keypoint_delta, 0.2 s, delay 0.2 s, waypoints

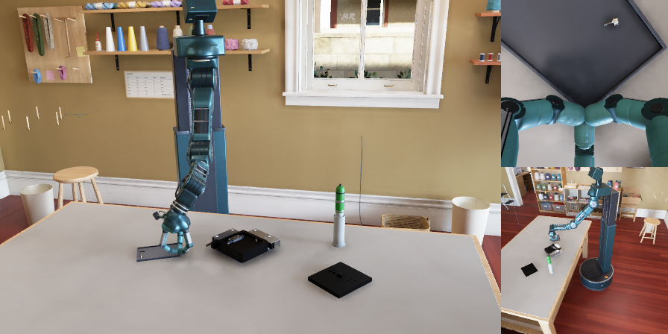R -270 775 1464, -1 100 0, 89 1 46, 0, tips 0 -8 136, 7 4 136, -7 4 137. Base. Camera 1548, -1 30 95, 100 3 0

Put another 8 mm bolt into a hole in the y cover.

R498495501501500501501500501t500503498i497498498m504497497 B500500501
